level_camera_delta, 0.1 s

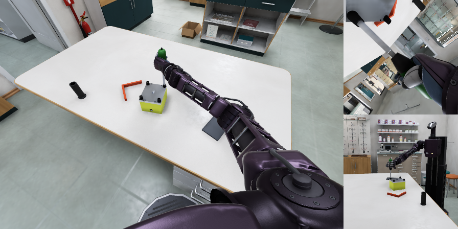R -38 398 632, 19 4 98, -98 11 18, 0, tips 11 38 99, 17 34 102, 5 27 99, -10 38 102, -25 41 90. Base. Head -18 54. Camera 1396, 0 81 59, 100 0 0

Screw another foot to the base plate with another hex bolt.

R500503500500500500500t509523487i497475481m501499498r500501500l500497499 B500500500
